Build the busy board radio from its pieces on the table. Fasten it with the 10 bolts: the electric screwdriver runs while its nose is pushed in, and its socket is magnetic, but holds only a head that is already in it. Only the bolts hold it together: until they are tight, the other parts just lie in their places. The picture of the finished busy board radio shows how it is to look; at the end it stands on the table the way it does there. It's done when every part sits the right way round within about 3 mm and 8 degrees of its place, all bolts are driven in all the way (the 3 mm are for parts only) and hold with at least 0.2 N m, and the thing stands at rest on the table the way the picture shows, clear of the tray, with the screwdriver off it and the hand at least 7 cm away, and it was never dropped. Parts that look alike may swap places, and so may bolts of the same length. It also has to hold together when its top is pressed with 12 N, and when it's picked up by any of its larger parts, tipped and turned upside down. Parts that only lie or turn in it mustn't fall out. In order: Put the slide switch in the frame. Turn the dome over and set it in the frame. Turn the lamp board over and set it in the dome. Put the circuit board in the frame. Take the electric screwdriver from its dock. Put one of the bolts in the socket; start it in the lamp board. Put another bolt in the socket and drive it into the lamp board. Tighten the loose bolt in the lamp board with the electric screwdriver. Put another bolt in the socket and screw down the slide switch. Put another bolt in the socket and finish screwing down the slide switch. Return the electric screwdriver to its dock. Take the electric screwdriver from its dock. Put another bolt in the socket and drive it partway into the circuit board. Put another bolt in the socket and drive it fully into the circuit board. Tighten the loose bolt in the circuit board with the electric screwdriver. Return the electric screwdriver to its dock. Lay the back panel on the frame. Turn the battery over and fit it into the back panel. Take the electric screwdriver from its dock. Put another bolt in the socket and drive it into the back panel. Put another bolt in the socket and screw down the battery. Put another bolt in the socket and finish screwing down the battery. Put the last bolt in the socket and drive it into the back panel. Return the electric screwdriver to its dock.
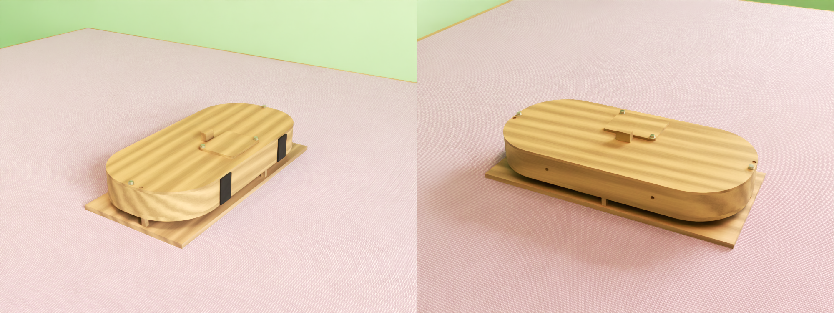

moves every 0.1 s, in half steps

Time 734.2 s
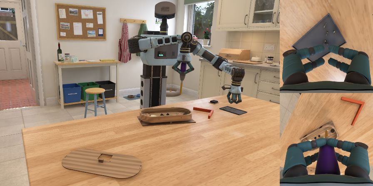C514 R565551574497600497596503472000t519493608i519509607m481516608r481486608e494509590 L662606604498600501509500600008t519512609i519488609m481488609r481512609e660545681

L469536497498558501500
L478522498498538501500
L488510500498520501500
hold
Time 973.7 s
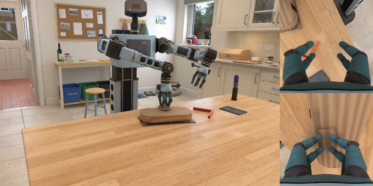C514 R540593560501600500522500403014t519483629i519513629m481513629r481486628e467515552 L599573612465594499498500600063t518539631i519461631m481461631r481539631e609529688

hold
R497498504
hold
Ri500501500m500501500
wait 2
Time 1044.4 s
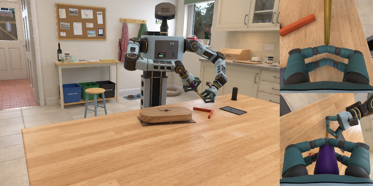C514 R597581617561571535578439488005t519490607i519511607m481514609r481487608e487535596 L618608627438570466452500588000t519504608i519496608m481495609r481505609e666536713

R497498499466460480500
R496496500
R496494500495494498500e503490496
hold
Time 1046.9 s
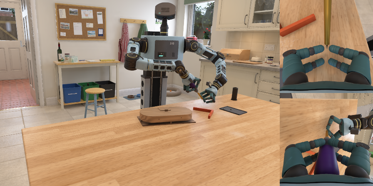C514 R597582616560572535571432519005t519490607i519511607m481514609r481487608e488534596 L618608626438570466452500588009t519513609i519488609m481488609r481512609e666536713

hold
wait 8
R496496500
R493492499
R489486497
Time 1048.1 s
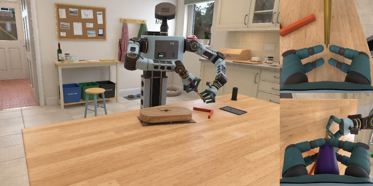C514 R596582616560572535571432519005t519490607i519511607m481514609r481487608e488534596 L618608626438570466452500588010t519513609i519487609m481487609r481513609e666536713

R486482496
R483480494
R483480494
R485484494
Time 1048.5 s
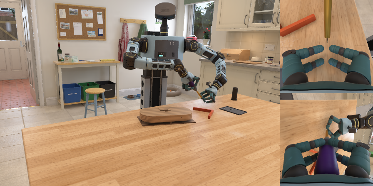C514 R595579615560572535571432519005t519490607i519511607m481514609r481487608e485533596 L618608626438570466452500588010t519513609i519487609m481487609r481513609e666536713

R490488499
hold
hold
hold
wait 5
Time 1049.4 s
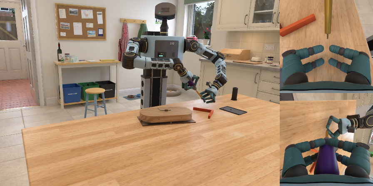C514 R593578615560572535571432519004t519490607i519511607m481514609r481487608e484533596 L618608626438570466452500588010t519513609i519487609m481487609r481513609e666536713

hold
hold
hold
hold
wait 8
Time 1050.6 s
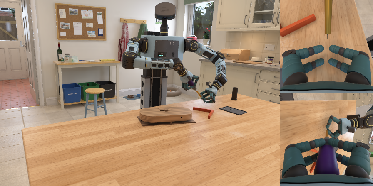C514 R593578615560572535571432519004t519490607i519511607m481514609r481487608e484533596 L618608626438570466452500588010t519513609i519487609m481487609r481513609e666536713

hold
hold
hold
hold
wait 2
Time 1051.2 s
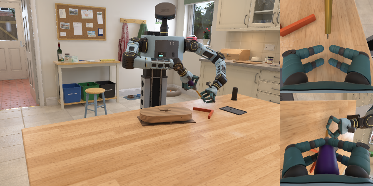C514 R593578615560572535571432519004t519490607i519511607m481514609r481487608e484533596 L618608626438570466452500588010t519513609i519487609m481487609r481513609e666536713

hold
hold
hold
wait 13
R496496493501504502500 L501494502
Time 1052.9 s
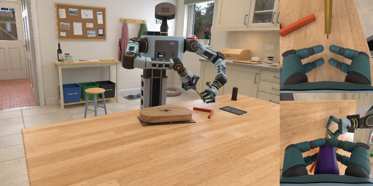C514 R593578615560572535571432519004t519490607i519511607m481514609r481487608e484533596 L618608626438570466452500588010t519513609i519487609m481487609r481513609e666536713

R493494483502506508500 L505488504t500499500i500501500m500501500r500499500
R487488464503514517500 L515472506501508493500
R481482442502520529500 L528454505501516486500
R475476418502530540500 L544430501502530476500
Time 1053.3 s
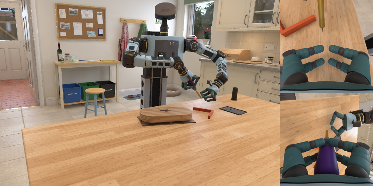C514 R592576609556576532577438513004t519490607i519511607m481514609r481487608e485530595 L621605627439572468455501589009t519512609i519488609m481488609r481512609e667533713

R469470396503538551500 L556410498503542469500
R466468382501546555500e542432485 L567396492505556460500
R463464376497550557500 L575390486506564458500
R464462375495554556500 L574394481509564458500
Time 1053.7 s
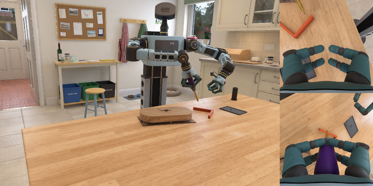C514 R586572590537590522593464491004t519490607i519511607m481514609r481487608e491520592 L632589626449585486483506598008t519512609i519488609m481488609r481512609e669529709

R467460376490556556500 L566402483510560465500
R470464381487554551500 L550420488509548472500
R470472389484550546500 L535442492507536480500
R472484406485542538500 L519466496505522488500
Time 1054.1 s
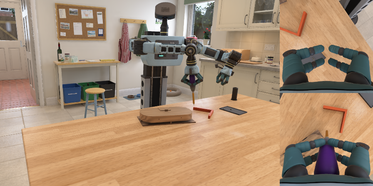C514 R581567572515598511593489466004t519491607i519511607m481514608r481487608e503511593 L642575624462592502512503599008t519512609i519488609m481488609r481512609e669532698

R475494427486534528500 L506482499
R482502452490522519500
R490508474494512510500
R496508489496506505500
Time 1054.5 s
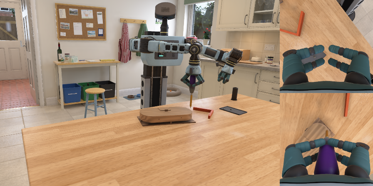C514 R578567559500600503586502448004t519491607i519510607m481514608r481487608e511509595 L644572623466594506519500598008t519512609i519488609m481488609r481512609e669533695

R496504497
hold
hold
hold
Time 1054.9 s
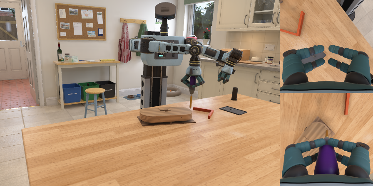C514 R578568558499600502585502447004t519491607i519510607m481514608r481487608e512510595 L644572623466594506519500598008t519512609i519488609m481488609r481512609e669533695

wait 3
R497496504
R498496508
R498496513e500494500
R499500514
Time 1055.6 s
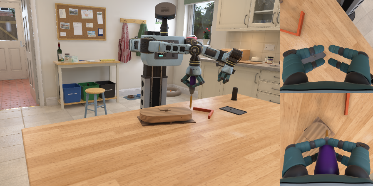C514 R578568559499600502585502447004t519491607i519510607m481514608r481487608e512509595 L644572623466594506519500598008t519512609i519488609m481488609r481512609e669533695

R500504512
R498504508
R497504504
R497504502
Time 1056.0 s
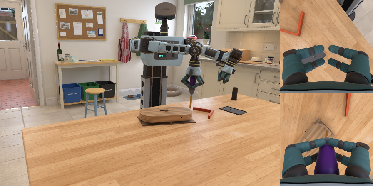C514 R578569560499600502585502447004t519491607i519510607m481514608r481487608e511509595 L644572623466594506519500598008t519512609i519488609m481488609r481512609e669533695

R497504502
R497502504
R497500504
hold
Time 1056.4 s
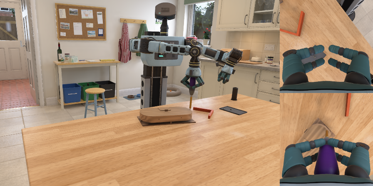C514 R578570560499600502585502447004t519491607i519510607m481514608r481487608e511510595 L644572623466594506519500598008t519512609i519488609m481488609r481512609e669533695

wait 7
R497498502
hold
R495500503
R495502503
hold
hold
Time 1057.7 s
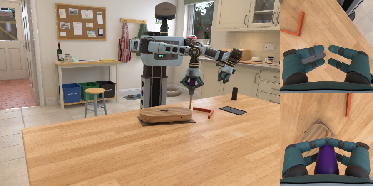C514 R578571560499600502585502447004t519491607i519510607m481514608r481487608e511510595 L644572623466594506519500598008t519512609i519488609m481488609r481512609e669533695

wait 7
R497498502
hold
R499500503
R499500503
R497500504
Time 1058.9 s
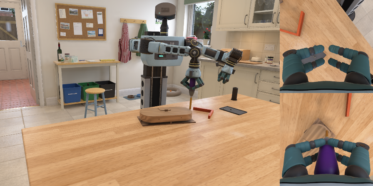C514 R578571560499600502585502447004t519491607i519510607m481514608r481487608e511510595 L644572623466594506519500598008t519512609i519488609m481488609r481512609e669533695

R497498506
R495498507
hold
hold
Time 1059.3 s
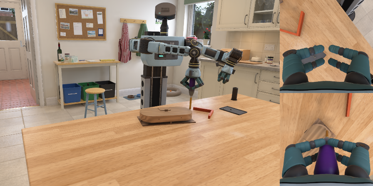C514 R578571561499600501585501447004t519491607i519510607m481514608r481487608e510510594 L644572623466594506519500598008t519512609i519488609m481488609r481512609e669533695

R497500499
R498498497
R499498494
hold
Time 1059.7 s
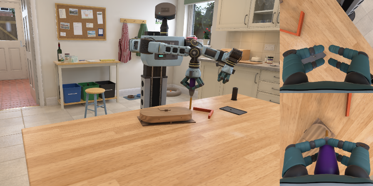C514 R578571560499600502585502447004t519491607i519510607m481514608r481487608e511510595 L644572623466594506519500598008t519512609i519488609m481488609r481512609e669533695

R498498497
R497498499
R496498505
R494498506
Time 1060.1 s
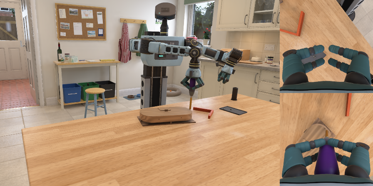C514 R578571560499600502585502447004t519491607i519510607m481514608r481487608e512511595 L644572623466594506519500598008t519512609i519488609m481488609r481512609e669533695

R491498505
R492498502
hold
R497498502
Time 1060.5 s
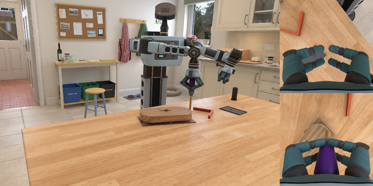C514 R577571560499600502585501447004t519491607i519510607m481514608r481487608e510510594 L644572623466594506519500598008t519512609i519488609m481488609r481512609e669533695

R499498503
R502498503
R503498505
R503498505
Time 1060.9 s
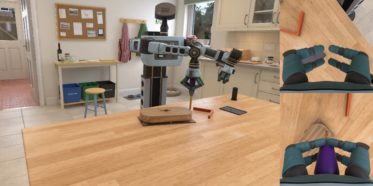C514 R578571560499600502585502447004t519491607i519510607m481514608r481487608e511511595 L644572623466594506519500598008t519512609i519488609m481488609r481512609e669533695

hold
R497498504
R495500503
R494500501
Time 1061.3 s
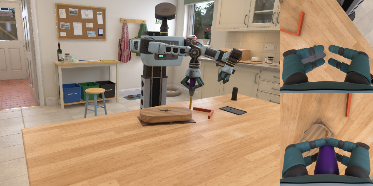C514 R578571561499600502585502447004t519491607i519510607m481514608r481487608e511510595 L644572623466594506519500598008t519512609i519488609m481488609r481512609e669533695

hold
R497502502
R497504502
hold
hold
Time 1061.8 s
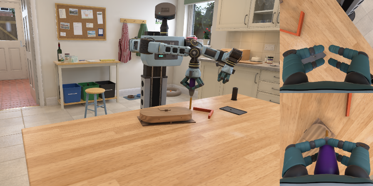C514 R578571561499600501585502447004t519491607i519510607m481514608r481487608e511511595 L644572624466594506519500598008t519512609i519488609m481488609r481512609e669533695

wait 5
R497504504
hold
hold
R497506502
hold
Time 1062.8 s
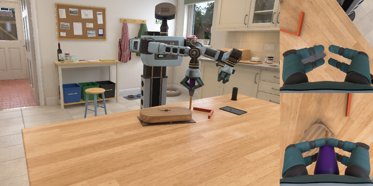C514 R578571561499600501585502447004t519491607i519510607m481514608r481487608e511511595 L644572623466594506519500598008t519512609i519488609m481488609r481512609e669533695

hold
hold
hold
R497506502
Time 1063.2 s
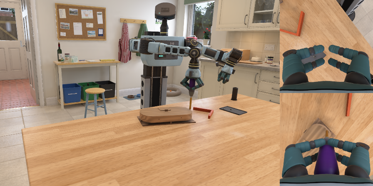C514 R578572561499600501585501447004t519491607i519510607m481514608r481487608e511511595 L644572624466594506519500598008t519512609i519488609m481488609r481512609e669533695

hold
hold
hold
hold
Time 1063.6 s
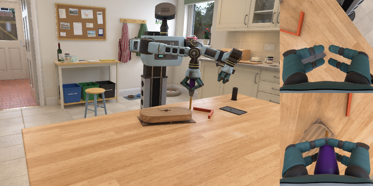C514 R578572560499600501585501447004t519491607i519510607m481514608r481487608e511511595 L644572624466594506519500598008t519512609i519488609m481488609r481512609e669533695

R497506504
hold
hold
hold
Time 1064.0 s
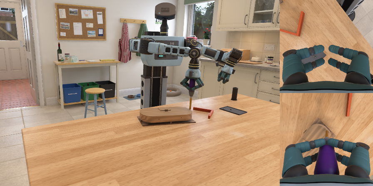C514 R578572561499600501585501447004t519491607i519510607m481514608r481487608e511511595 L644572623466594506519500598008t519512609i519488609m481488609r481512609e669533695

hold
hold
hold
hold
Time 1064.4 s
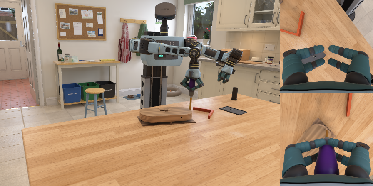C514 R578572561499600501585501447004t519491607i519510607m481514608r481487608e511511595 L644572623466594506519500598008t519512609i519488609m481488609r481512609e669533695

hold
hold
Re507582508
R497506502
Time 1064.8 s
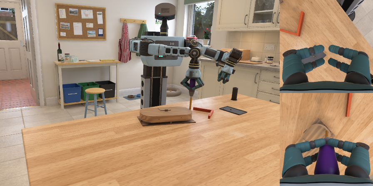C514 R578572561499600501586501448003t519491607i519510607m481514608r481487608e511513595 L644573624466594506519501598008t519512609i519488609m481488609r481512609e669534695

hold
hold
hold
hold
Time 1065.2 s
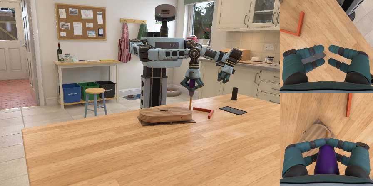C514 R578572561499600501585501448003t519491606i519510607m481514608r481487608e511521595 L644572624466594506519500598008t519512609i519488609m481488609r481512609e669535695

R497506502
R497508502
hold
hold
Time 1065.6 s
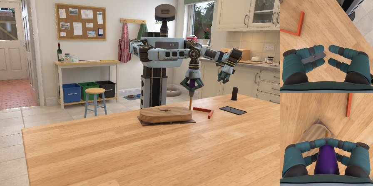C514 R578572561499600501585501447003t519491606i519510607m481514608r481487608e511521595 L644572624466594506519500598008t519512609i519488609m481488609r481512609e669535695

hold
hold
hold
R497506502
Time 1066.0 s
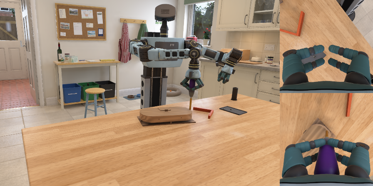C514 R578573561499600501585501447003t519491606i519510607m481514608r481487608e511521595 L644572624466594506519500598008t519512609i519488609m481488609r481512609e669535695

hold
hold
R497508502
hold
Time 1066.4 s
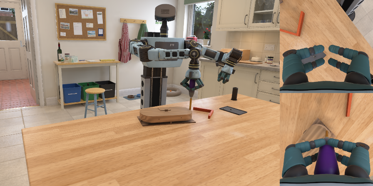C514 R578573561499600501585501447003t519491606i519510607m481514608r481487608e511521595 L644572624466594506519500598008t519512609i519488609m481488609r481512609e669535695

R497506502
hold
hold
R497506502
